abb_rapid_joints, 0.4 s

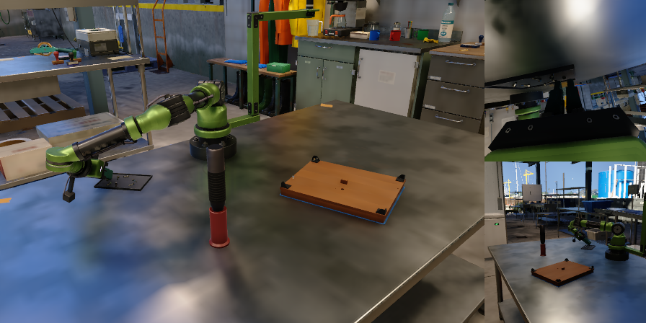R joints 49 83 -67 68 -18 128 77, -12 -392 29, -50 64 -58, -79 -61 0, 11. Camera 1079 -730 534, -71 57 -40, 63 78 -2
MoveAbsJ [48.5,82.9,-66.8,67.5,-18.0,128.2,77.3], vmax, fine, tool0;
g_MoveTo 11.0;

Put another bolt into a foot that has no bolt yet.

MoveAbsJ [49.2,84.1,-66.3,66.1,-18.9,129.1,77.4], vmax, fine, tool0;
